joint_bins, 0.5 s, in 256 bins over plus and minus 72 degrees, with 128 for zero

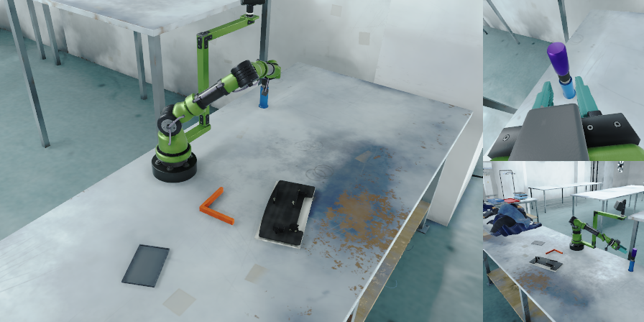R joints -31 52 66 93 3 21 -71, 24 592 193, -51 70 -50, 81 58 -1, 40. Camera 996 -1009 1005, -47 68 -56, 81 58 3

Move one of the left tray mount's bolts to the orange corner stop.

156 121 132 141 132 145 132 108
